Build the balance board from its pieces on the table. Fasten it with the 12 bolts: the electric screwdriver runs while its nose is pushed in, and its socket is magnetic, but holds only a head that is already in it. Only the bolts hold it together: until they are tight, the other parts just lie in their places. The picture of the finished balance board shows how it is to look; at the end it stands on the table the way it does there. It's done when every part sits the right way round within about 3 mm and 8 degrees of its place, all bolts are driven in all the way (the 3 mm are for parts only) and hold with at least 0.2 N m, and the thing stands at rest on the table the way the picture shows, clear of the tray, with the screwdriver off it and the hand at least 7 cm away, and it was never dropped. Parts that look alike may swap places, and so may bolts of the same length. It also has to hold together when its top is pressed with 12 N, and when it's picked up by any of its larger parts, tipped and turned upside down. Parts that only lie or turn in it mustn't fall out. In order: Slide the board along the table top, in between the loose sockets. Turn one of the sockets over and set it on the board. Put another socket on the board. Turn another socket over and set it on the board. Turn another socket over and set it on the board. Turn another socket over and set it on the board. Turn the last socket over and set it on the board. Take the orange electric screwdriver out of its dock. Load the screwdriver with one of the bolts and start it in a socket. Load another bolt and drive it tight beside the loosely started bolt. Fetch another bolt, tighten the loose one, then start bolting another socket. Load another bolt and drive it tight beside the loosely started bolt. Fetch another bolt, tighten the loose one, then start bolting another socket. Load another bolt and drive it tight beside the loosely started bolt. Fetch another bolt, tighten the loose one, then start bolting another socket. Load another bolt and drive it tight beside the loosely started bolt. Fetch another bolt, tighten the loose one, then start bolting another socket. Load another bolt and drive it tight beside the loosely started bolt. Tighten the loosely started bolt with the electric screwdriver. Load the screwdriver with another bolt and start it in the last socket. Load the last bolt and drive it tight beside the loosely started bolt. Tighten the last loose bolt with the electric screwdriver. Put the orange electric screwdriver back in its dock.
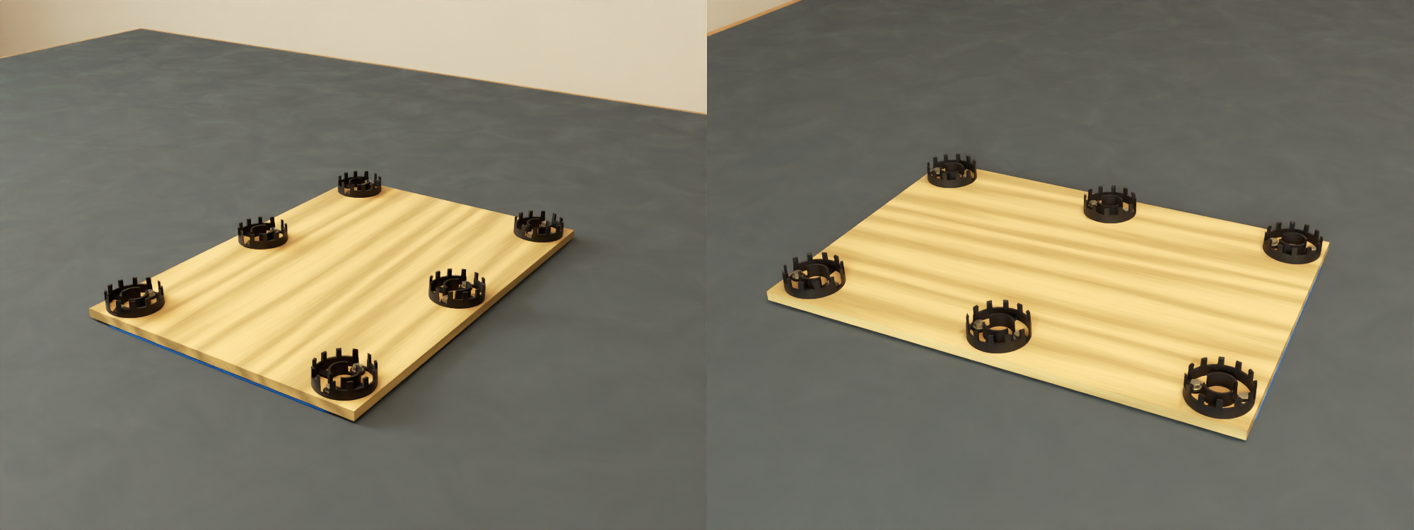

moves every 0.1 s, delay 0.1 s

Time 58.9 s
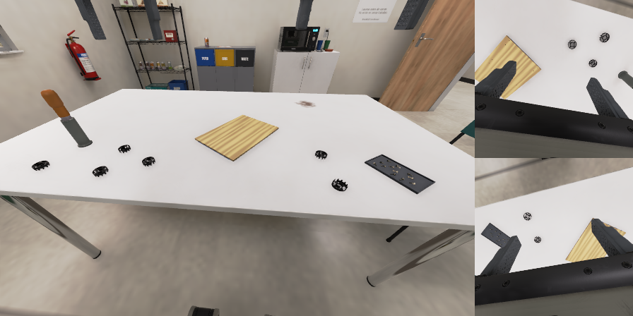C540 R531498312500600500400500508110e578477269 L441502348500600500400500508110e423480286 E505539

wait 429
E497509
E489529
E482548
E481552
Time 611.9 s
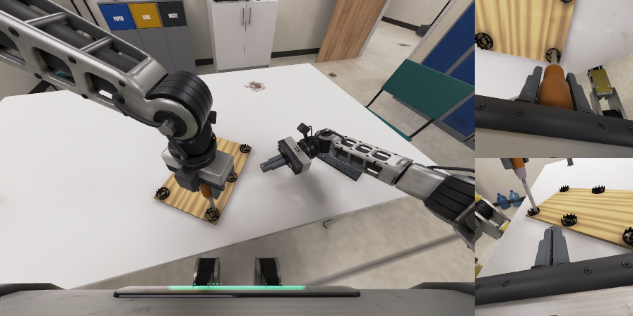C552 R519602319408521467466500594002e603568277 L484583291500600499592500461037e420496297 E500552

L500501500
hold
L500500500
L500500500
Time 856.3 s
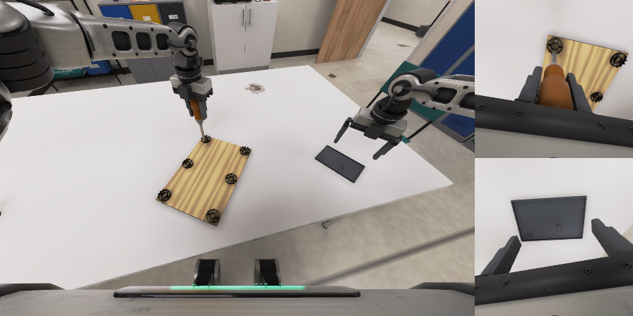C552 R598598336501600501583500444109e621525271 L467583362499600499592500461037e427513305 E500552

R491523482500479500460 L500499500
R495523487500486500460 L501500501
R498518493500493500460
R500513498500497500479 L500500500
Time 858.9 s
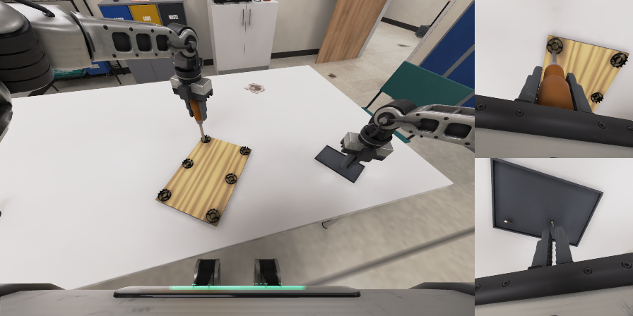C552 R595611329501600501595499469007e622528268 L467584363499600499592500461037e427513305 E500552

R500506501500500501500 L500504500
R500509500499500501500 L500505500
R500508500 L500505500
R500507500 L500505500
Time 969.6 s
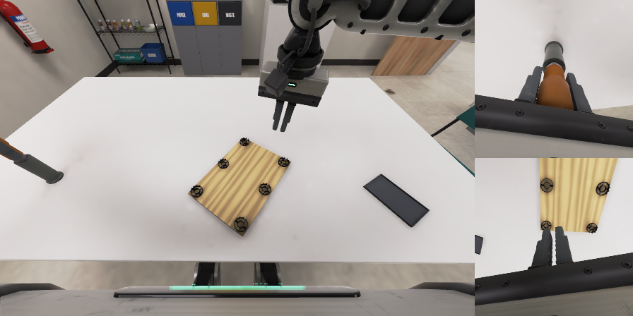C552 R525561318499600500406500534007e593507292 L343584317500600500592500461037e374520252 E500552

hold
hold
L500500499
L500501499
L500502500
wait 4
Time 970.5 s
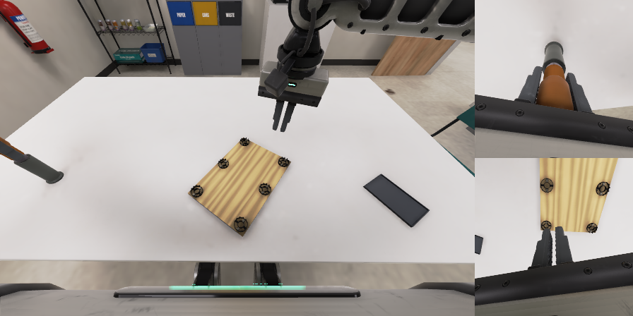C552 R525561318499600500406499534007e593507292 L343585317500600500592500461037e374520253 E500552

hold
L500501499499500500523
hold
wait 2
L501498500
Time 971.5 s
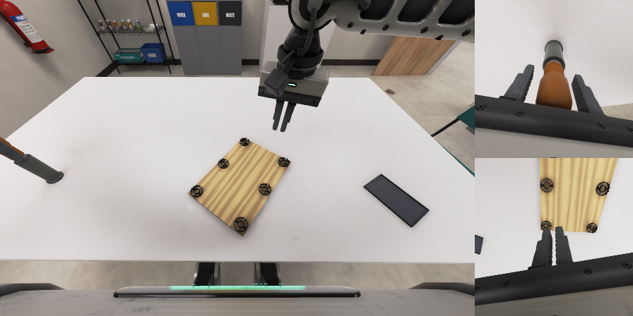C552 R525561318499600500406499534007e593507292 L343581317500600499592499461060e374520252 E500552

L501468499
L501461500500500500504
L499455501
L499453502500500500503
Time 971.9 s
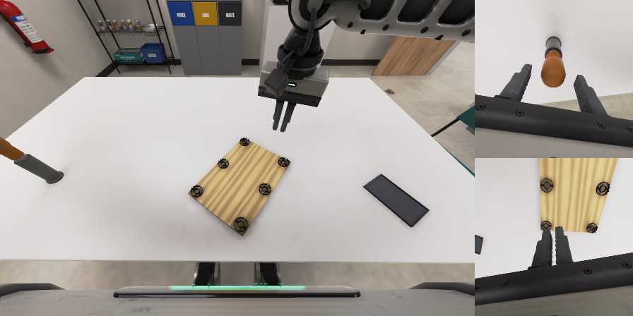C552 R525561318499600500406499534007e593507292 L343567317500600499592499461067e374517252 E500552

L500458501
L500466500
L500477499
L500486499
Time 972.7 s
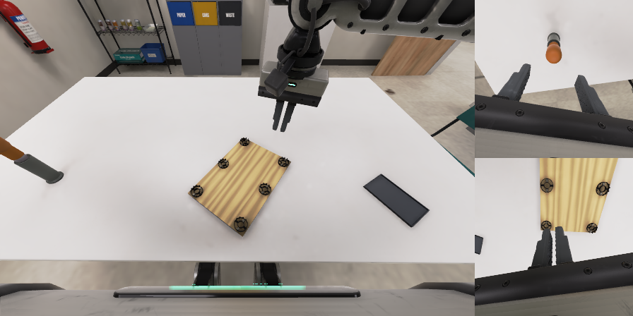C552 R525561318499600500406499534007e593507292 L343547317500600499592500461070e376510256 E500552

hold
hold
hold
hold
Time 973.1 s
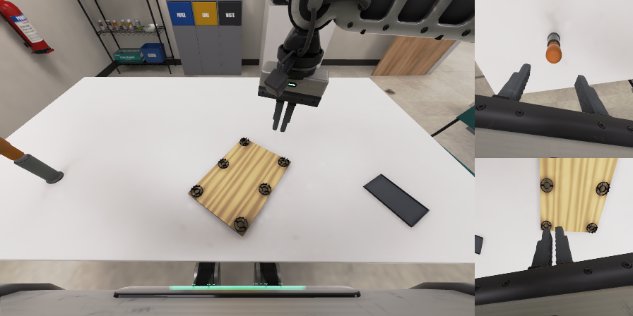C552 R525561318499600500406499534007e593507292 L343547317500600499592500461070e376510256 E500552

hold
hold
hold
hold
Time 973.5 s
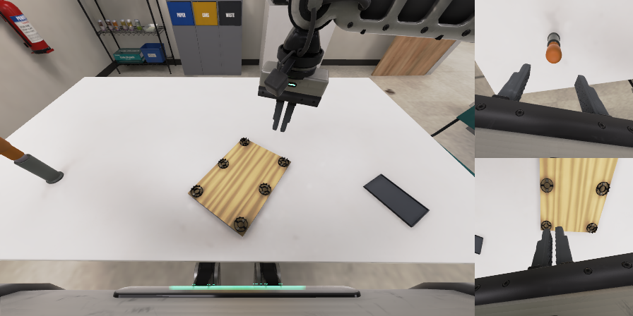C552 R525561318499600500406499534007e593507292 L343547317500600499592500461070e376510256 E500552

done
